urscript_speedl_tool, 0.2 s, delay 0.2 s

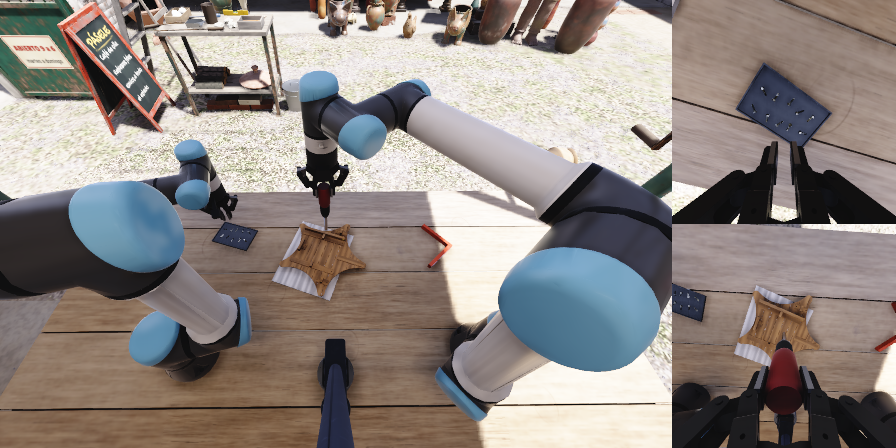R -33 527 498, 0 100 0, 100 0 6, 34. L -400 740 579, 0 100 0, -95 0 -31, 14. Camera 855, 0 81 59, 100 0 0

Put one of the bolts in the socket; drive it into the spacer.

speedl(in_tool([0.000, 0.000, 0.000, 0.00, 0.00, 0.00]), a=5) # right
rq_move(255) # right
speedl(in_tool([0.026, 0.001, 0.016, 0.00, 0.00, -0.69]), a=5) # left
rq_move(205) # left
